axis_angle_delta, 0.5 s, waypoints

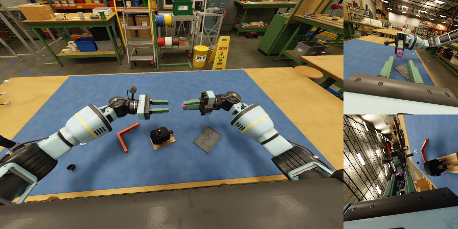R 541 -97 967, 0 100 -5, -5 -5 -100, 20. L 537 -6 972, 0 -100 -5, -100 0 -3, 38. Base. Head -4 50. Camera 172 -6 1348, 64 -5 -77, -7 -100 0

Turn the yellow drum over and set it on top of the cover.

right position: 0.0 1.9 0.3; rotation: 0.73 -0.68 0.03 3.8; gripper: 0.0
left position: 0.2 -1.7 -0.3; rotation: -0.79 0.62 0.03 3.2
base: 0.0 0.0 0.0
